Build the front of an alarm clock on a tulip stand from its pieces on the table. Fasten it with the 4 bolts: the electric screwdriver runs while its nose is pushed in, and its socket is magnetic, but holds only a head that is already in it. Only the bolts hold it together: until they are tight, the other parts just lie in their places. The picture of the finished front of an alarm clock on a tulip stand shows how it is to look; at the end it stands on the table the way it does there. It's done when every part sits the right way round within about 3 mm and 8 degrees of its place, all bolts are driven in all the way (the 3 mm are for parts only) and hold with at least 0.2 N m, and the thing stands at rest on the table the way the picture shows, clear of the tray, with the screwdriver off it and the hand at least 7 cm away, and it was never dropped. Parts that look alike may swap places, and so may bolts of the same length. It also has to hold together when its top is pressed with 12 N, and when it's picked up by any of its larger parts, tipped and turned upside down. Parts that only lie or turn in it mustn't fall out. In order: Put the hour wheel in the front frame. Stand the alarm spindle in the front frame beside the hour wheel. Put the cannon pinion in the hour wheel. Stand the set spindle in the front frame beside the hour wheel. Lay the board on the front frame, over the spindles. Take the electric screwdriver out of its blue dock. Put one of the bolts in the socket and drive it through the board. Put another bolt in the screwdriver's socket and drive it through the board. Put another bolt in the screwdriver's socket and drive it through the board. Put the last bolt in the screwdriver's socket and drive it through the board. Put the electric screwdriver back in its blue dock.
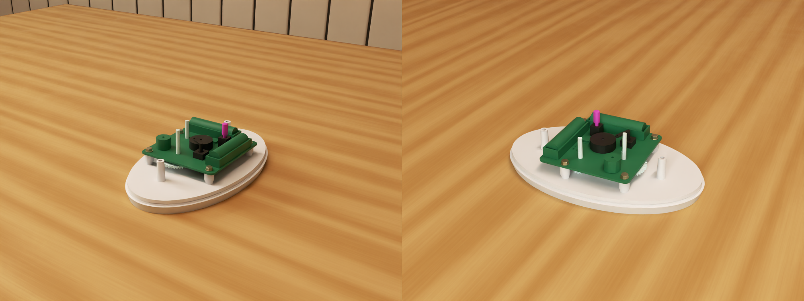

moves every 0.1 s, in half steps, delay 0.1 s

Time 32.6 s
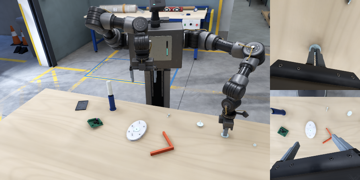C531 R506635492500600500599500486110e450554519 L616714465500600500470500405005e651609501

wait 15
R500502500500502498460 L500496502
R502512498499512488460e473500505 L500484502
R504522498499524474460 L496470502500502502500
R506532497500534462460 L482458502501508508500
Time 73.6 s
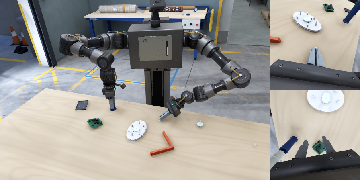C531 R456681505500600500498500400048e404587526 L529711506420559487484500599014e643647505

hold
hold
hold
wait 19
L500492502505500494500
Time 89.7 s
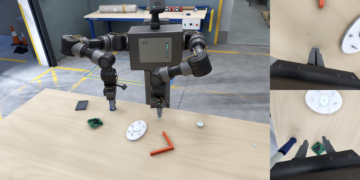C531 R459681501500600500498500400048e408588523 L528706506500600500400500501003e577609484

R509500491 L500470500
L500480500
L500488500
hold
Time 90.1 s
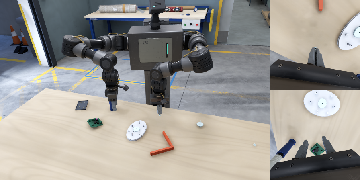C531 R460681500500600500498500400048e409588522 L528700506500600500400500501003e578605484

hold
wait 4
R498498500500502500500 L498500502 B500500496
R491498507500504500500 L490500501500502500500 B500500483
R474500519500508500500 L474500501500508500500 B500500464
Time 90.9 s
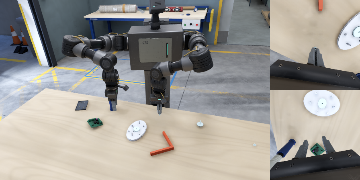C531 R459681500500600500497500400048e407588525 L527700506500600500400500502003e575605484

R455502534500512500500 L457498506500512500500 B500500449
R450502539500512500500 L451498511498514498500 B500500444
R468500532500508500500 L468498510 B500500449
R494498508 L494500502 B500500460
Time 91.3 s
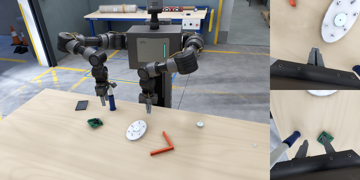C531 R437681519500600500475500403048e390589553 L504700510501600500403501525003e549605482

R521498481500496500500 L522500493500496502500 B500500479
R538498458500488500500 L541502484502490502500
R541500453500486502500 L546502483502486502500
R531500467500490502500 L535500490500490500500
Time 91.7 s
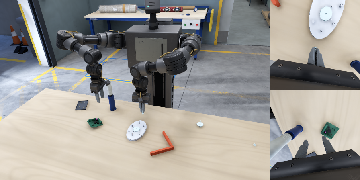C531 R437681520500600500474500404048e392588553 L504700510501600500403501526003e550606478

R516500484e518492480 L518498496500494500500
hold
hold
hold
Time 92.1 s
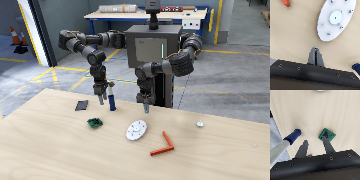C531 R440681517499600500477500403048e395587550 L507700509500600500402500522003e552605477

R502500498
hold
hold
hold
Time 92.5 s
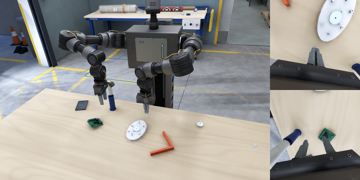C531 R440681517499600500477500403048e395587550 L507700509500600500402500522003e552605477

hold
hold
hold
L489498489500502500500
L473496473500506500500
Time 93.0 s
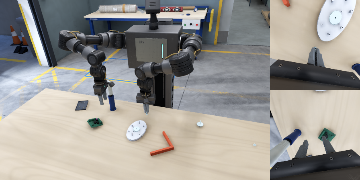C531 R440681517499600500477500403048e395588550 L507700508500600500403500522003e552605478

L455496456500510500500
L446496447500512500500
L442496442500514500500
L439496440498514500500
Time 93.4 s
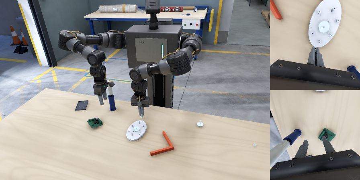C531 R440681517499600500477500403048e395587550 L496699498501600501405501531003e548605479

L446502447498512502500
L455508458498510502500
L471516473498508502500
L484520486
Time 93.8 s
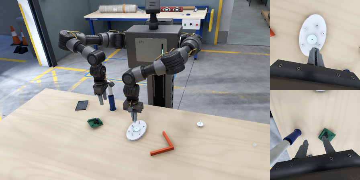C531 R440681517499600500477500403048e395587550 L487701489500600500407500538003e542606482

L493518495500502500500
L498512498
hold
hold
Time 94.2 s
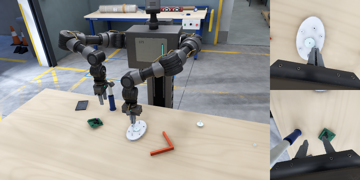C531 R440681517499600500477500403048e395587550 L486704488500600500408500539003e541608483

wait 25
L500502500
L498506502500502500500
L498510502
L500508502
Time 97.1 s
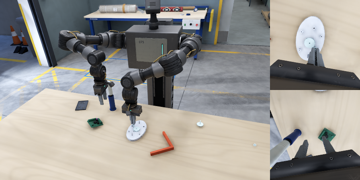C531 R440681517499600500477500403048e395588550 L486705488500600500408500539003e540608483

L500506500
L500504498
L500504498
L502502502
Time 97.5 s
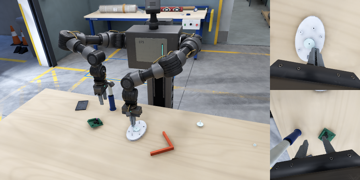C531 R440681517499600500477500403048e395588550 L486706488500600500408500539003e540609483

hold
L498498502
L498498500
L500498498
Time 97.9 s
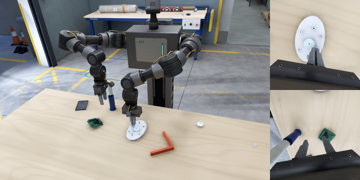C531 R440681517499600500477500403048e395588550 L486706489500600500408500539003e540609483

L504500500
L502500502
hold
hold
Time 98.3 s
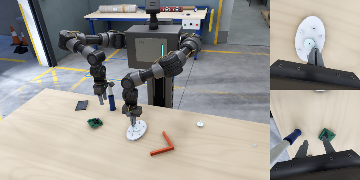C531 R440681517499600500477500403048e395588550 L486706489500600500408500539003e540609483

L500500500
hold
hold
L500500500
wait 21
L500500500
L500502500500502500500
L498502502
L500504502
L500504502
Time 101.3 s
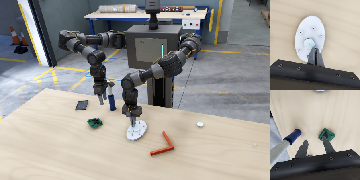C531 R440681517499600500477500403048e395588550 L486706489501600500408501540003e540610483

L500504502
hold
L500502500500496500500
L498502500500492500500
